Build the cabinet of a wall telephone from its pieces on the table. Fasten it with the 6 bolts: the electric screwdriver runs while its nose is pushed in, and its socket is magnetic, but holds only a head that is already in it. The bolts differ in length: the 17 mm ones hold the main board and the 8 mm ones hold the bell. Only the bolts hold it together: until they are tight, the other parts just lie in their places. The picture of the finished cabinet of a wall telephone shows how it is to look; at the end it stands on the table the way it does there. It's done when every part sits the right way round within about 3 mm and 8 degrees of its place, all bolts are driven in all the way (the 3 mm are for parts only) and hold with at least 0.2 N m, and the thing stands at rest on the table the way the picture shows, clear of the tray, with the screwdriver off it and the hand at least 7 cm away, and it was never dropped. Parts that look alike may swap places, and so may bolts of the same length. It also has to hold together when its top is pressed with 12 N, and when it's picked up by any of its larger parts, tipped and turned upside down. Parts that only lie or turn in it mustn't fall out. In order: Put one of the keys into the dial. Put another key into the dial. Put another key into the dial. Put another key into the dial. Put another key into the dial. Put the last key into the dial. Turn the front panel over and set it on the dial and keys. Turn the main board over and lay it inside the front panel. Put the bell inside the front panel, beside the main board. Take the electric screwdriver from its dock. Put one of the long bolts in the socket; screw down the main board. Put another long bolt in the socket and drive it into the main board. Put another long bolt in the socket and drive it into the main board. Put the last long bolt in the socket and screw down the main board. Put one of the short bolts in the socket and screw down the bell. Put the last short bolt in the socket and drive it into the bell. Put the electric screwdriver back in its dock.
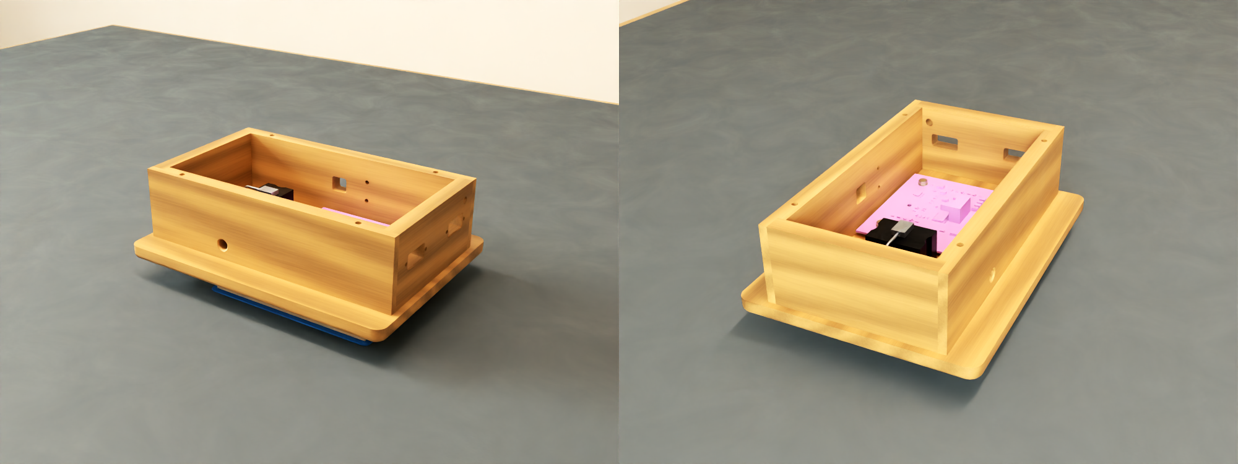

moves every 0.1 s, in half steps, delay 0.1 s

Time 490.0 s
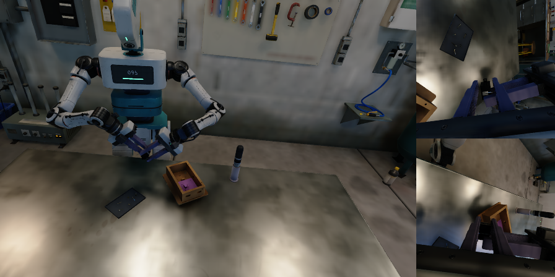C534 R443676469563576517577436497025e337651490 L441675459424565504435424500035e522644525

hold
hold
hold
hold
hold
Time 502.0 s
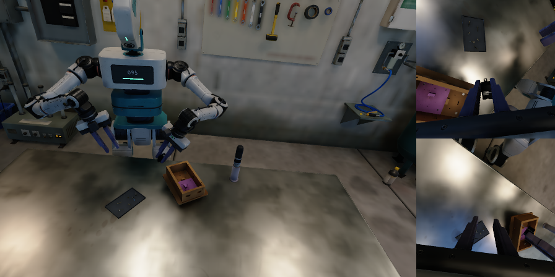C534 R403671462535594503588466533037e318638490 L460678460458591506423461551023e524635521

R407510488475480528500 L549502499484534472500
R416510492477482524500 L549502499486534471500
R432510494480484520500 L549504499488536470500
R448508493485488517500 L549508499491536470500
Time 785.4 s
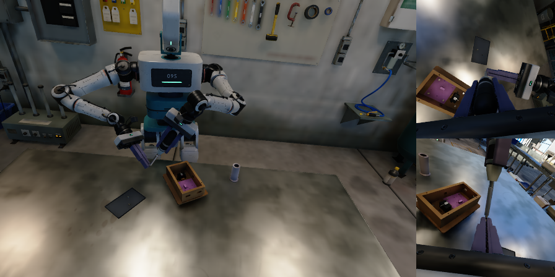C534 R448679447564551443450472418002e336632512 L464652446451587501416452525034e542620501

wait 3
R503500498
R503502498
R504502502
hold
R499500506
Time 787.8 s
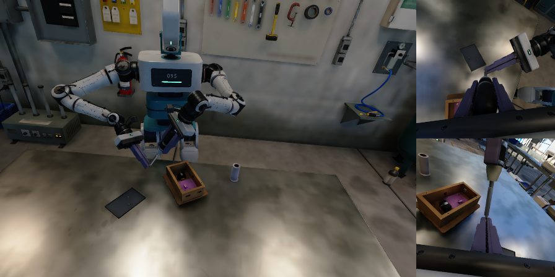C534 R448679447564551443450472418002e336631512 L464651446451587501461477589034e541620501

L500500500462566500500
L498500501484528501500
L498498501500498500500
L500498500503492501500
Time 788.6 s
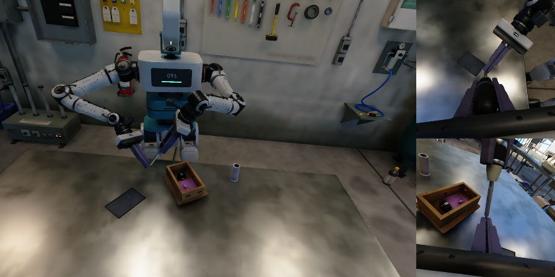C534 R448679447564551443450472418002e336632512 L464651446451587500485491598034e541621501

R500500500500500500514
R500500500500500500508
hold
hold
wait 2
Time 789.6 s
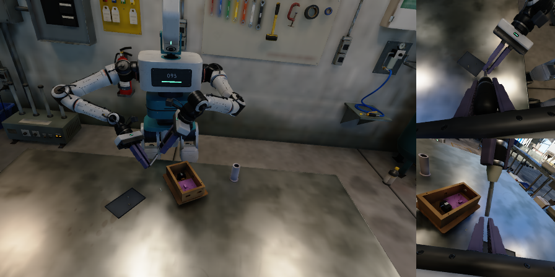C534 R448679447565551443450472418009e336632512 L464652446451587500485491598034e541621501

R490502506
R485500507
R482498509
R488498508
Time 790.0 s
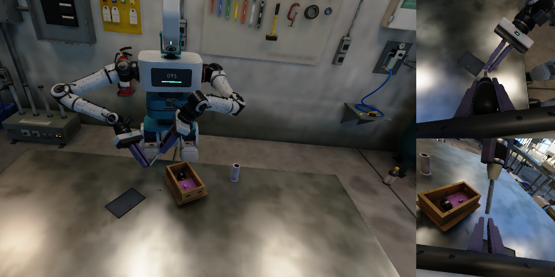C534 R446679448564551443450472418009e335630513 L464652446451587500485491598034e541621501

hold
R500500500
hold
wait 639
R500504500510510494500 L517496504
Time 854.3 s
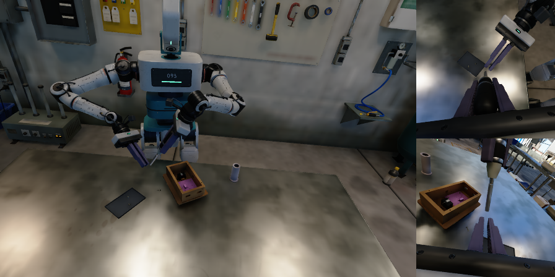C534 R445679448564551443450472418009e333629515 L464652446451587500485491598034e541621501

R502506499525522484500 L540494507
R504508500538530478500 L565492508
R506512498548538474500 L582490509e553496523
R506512498551542472500 L589492512
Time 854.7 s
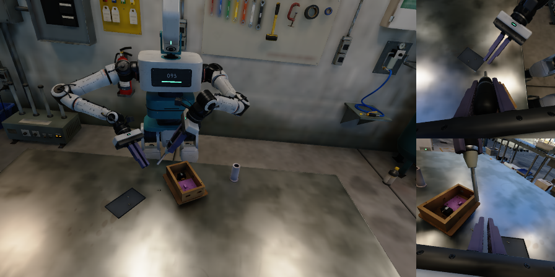C534 R445680448561555443434497425009e335631514 L474650447451587500485491598034e547621503

R506512498550544470500 L592494515
R505512497548544472500 L592494515
R505512497549544473500 L591490513502500499500
R506512498549546473500 L585488514
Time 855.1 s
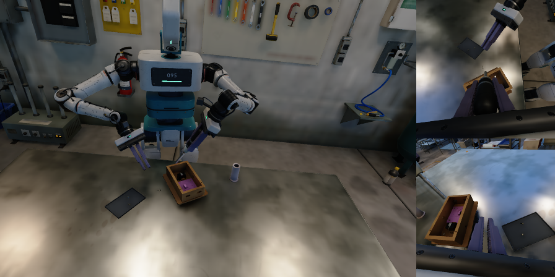C534 R447683448555565447417541463009e340637510 L497649451450587500485491598034e562621512

R506512501548548474500 L577488517
R504512500546550475500 L562492515
R504514500546550475500 L545496511e525492520
R503514498544552476500 L526498507
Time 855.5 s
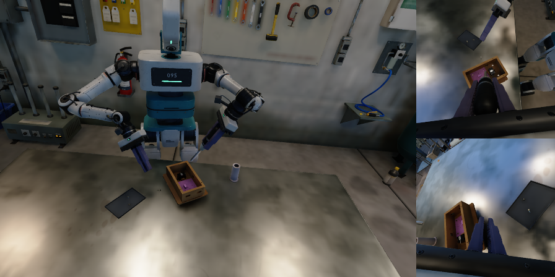C534 R448686448550572453423562513009e345643508 L511648454451587501485491598034e569621517

R506510498543554478500
R506510498543554478500
R503512498541556479500
R504512500540556481500
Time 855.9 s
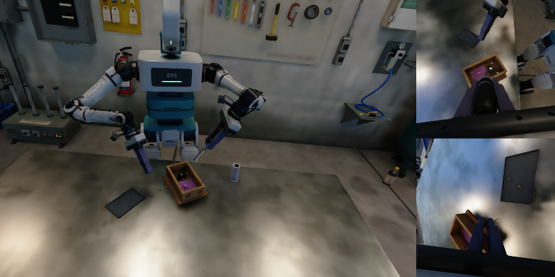C534 R449688447545578457445562556009e349647506 L512648454451587501485491598034e569620518

R504510500539558482500
R503510498539560482500
R503512498537560484500
R506512501535560485500
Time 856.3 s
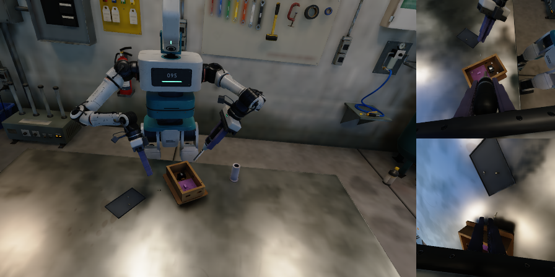C534 R451691447538585464491542590009e359654503 L512647454451587501485491598034e569620518

R506512501535562485500
R506512501534562486500
R506512498532564487500
R506510498530564488500
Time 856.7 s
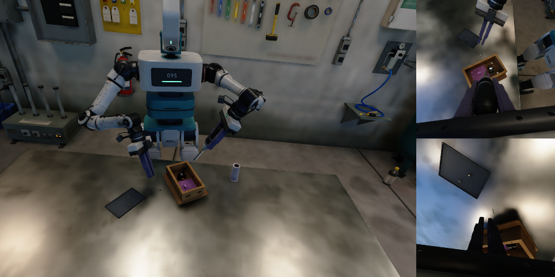C534 R452694447532590470539517590009e368660502 L512647454451587501485491598034e569620518

R504510500530564491500
R504510500530566491500
R506510498528568492500
R506512498526568493500
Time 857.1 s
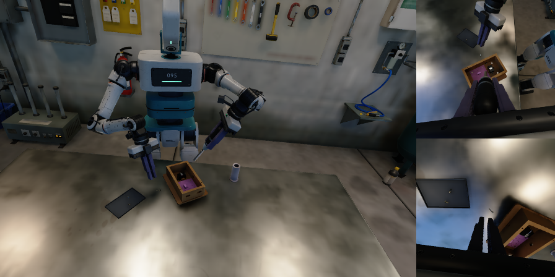C534 R453696446525594476579494561009e379664501 L512647454451587501485491598034e569620518

R504512500525568494500
R504512500523568495500
R504510500521568496500
R505510497519568497500
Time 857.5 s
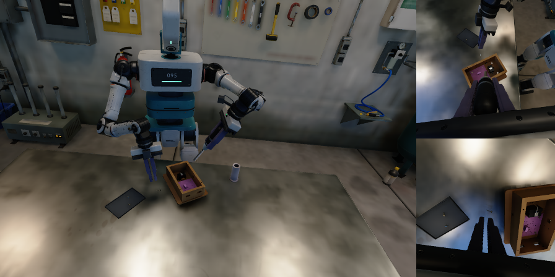C534 R454699446518597482598484512009e389667501 L512647454451587501485491598034e569620518

R505510497521570499500
R506510498519570500500
R506510498517570501500
R504510500515572502500
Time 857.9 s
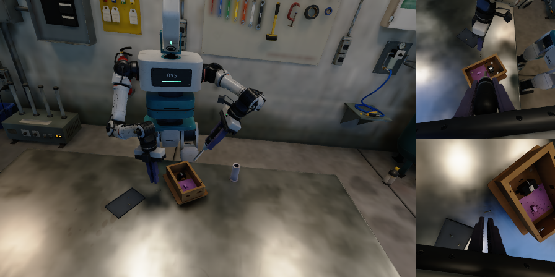C534 R455701445511599489590485458009e401667501 L512648454451587501485491598034e569620518

R504508500514572503500
R504508500512570504500
R503510501510570505500
R504518500510568505500
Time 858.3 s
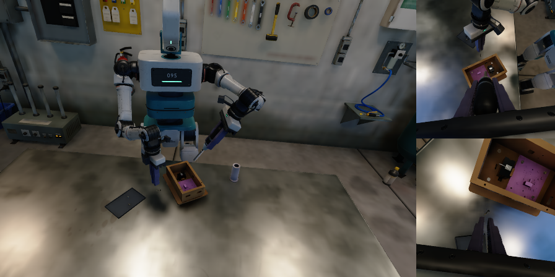C534 R456703445504600495555494417009e411667502 L512648454451587501485491598034e569620518

R504528500509562504500e530496502
R504536500507540503500
R500540500501516502500
R500528500500504500500
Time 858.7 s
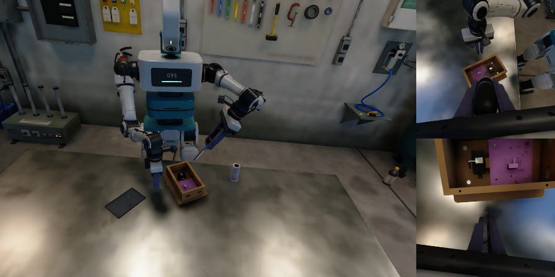C534 R456709445501600500527500404009e415666503 L512648454451587501485491598034e569620518

R498510501
hold
hold
hold
hold
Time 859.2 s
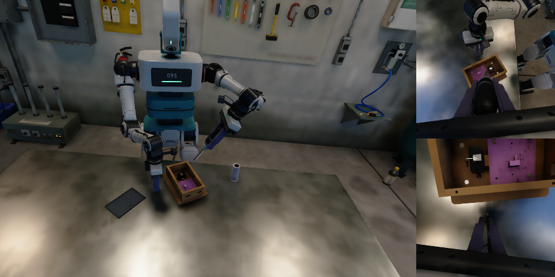C534 R456712446501600500526500403009e415667504 L512647454451587501485491598034e569620518

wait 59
R500500500500502500500
R499502503500522500500
R500506504500544500500
R500508504500536500500
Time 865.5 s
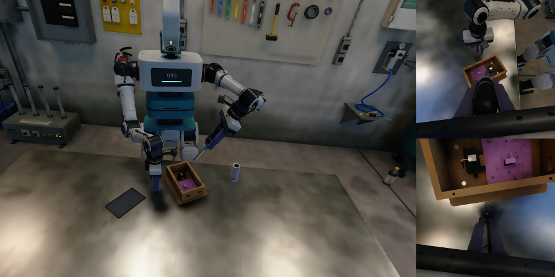C534 R456712446501600500510500400009e417668505 L512647454451587501485491598034e569620518

R501508502
R500508500498502501500
R500508500
R500506500
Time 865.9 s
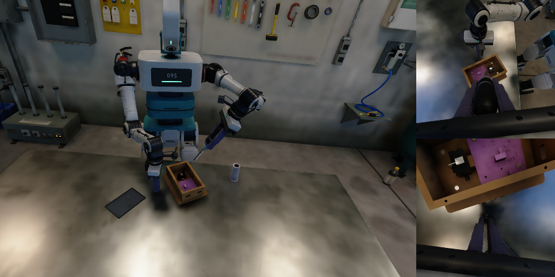C534 R456714446500600499503499400009e417669506 L512647454451587501485491598034e569620518

R500506500
R500506500
R498504501500500500491
hold
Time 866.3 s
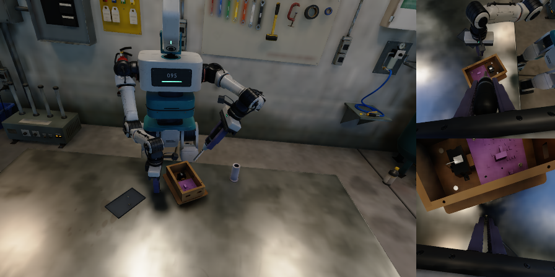C534 R456715446500600500503500400009e417669507 L512647454451587501485491598034e569620518

hold
hold
hold
R500500500
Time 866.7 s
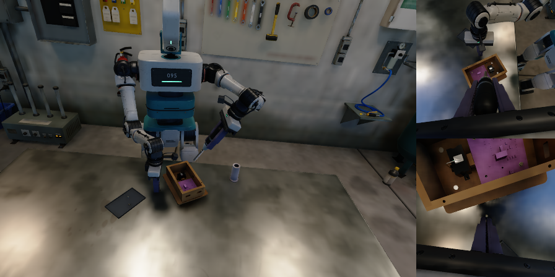C534 R456715446500600499503499400002e417669507 L512647454451587501485491598034e569620518

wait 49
R500498500 L497498499
R498480501501500497500 L478502495499502506500
R496460500499502491500 L451506491498502511500
R487446501497504476500 L426514485498502515500
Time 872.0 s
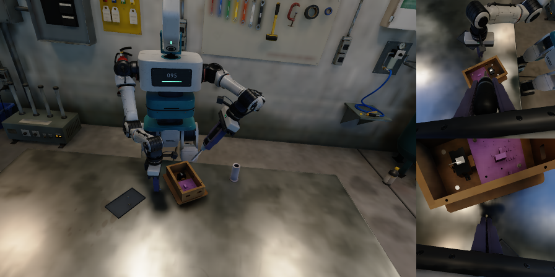C534 R456712446502600499503499400002e417669507 L509648453448586501486491599034e569621517

R478438502494506461500 L412518481497504518500
R474434505492508450500e458530531 L402520477497504521500
R473434506491510449500 L401520478497504521500
R472436504490508452500e458524527 L410518482496504519500
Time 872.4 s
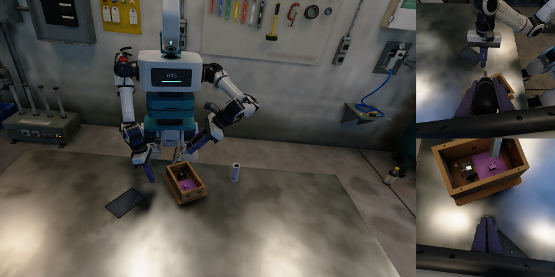C534 R451697447537593491495492400002e409675513 L486653448435576501491490599034e559629512

R472440501494506457500e447516517 L423516483495502515500
R478448500495506465500e448510512 L441518490498500508500
R486460500495504474500e459506510 L461518499500500504500
R494478502498502485500 L482512502499500503500
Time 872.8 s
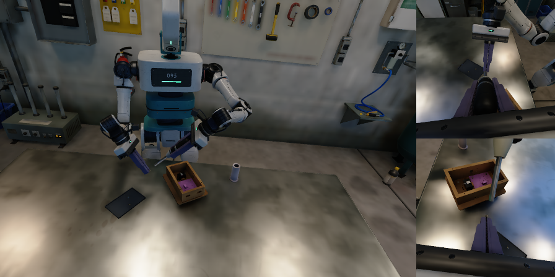C534 R446686447559579484489489401002e398678517 L473657446430571501492491599034e552633509

hold
hold
hold
hold
hold
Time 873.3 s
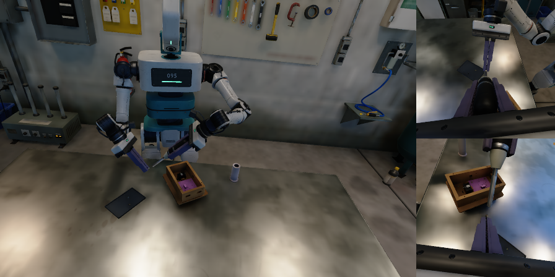C534 R446685447561578484488489401002e398678517 L472658446430571501493491599034e552634509

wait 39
R504496500e495498496
R513490501
R517486501e494494490
R519486500e488494489
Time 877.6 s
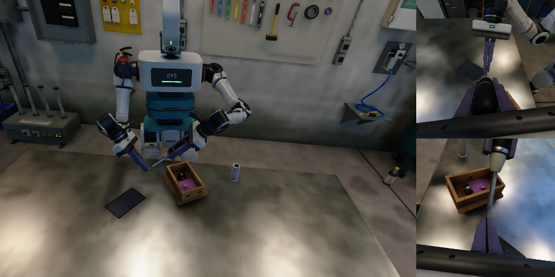C534 R447684448561578484488489401002e398678516 L472658446430571501493491599034e552634509

R513488499
R507490500e488496493
R506490501e483494492
Re482496495
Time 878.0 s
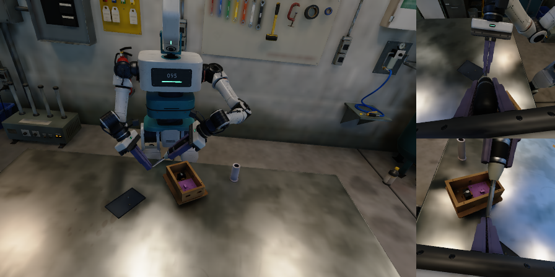C534 R450681447561578484488489401002e396676514 L472658446430571501493491599034e552634509

R502494499e484496494
R502494499e484496494
R502494499e482494495
R502494499
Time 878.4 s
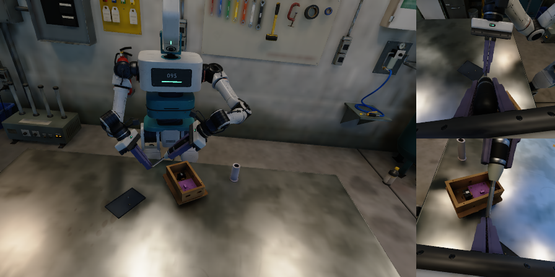C534 R450680447560578484488489401002e391675512 L473658446429571501493491599034e553634510

R503496498e485496495
R505500497e481496496
R504500500e483496499
R504500502e484498501
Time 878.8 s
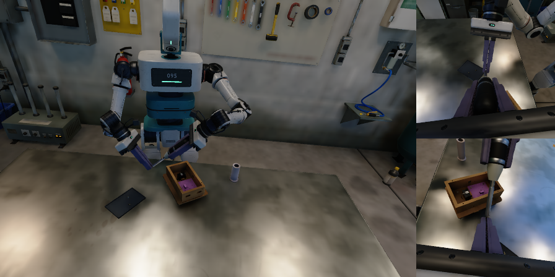C534 R450681447560578484488489401002e387674511 L473658446430571501492492599034e553634510

hold
R502498503
R502496503e491498501
R499496503
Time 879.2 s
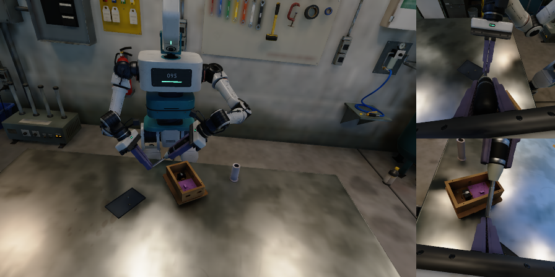C534 R450681447560578484488489401002e386674512 L473658446430571501493491599034e553634509

R500496500e483494496 L497500499504494500500
R502496499 L497502499514484500500
Re488494496 L496502500523478499500
L496500500526474500500
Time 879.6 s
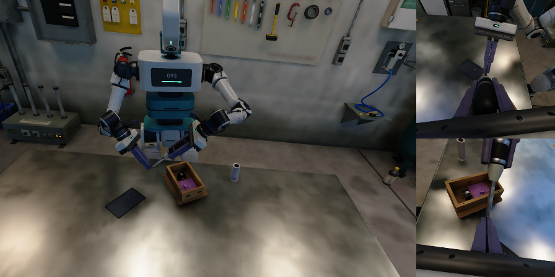C534 R450681447560578484488489401002e382672511 L473658446430571501483482597034e552634509

L494500502528474499500
L496502500528474499500e502494499
L496502500528472499500
L497500502527472502500
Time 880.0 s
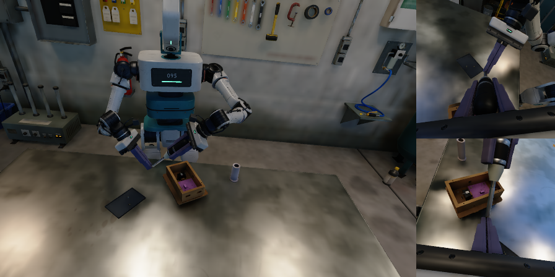C534 R450681447560578484488490401001e382672511 L472658446430571501466465588034e553633509

L495500503527472502500
L495500503529472501500
L497502502528472499500
L497502502528474499500
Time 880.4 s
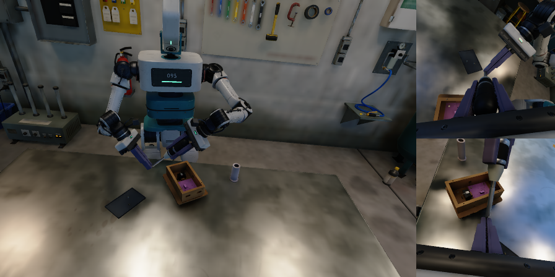C534 R450680447560578484488490401001e382672511 L472657446430571501449449570034e553632509

L497502499529474501500
R503496498 L496502500529472501500
L496502500529472501500
R503496501 L497502502526472500500
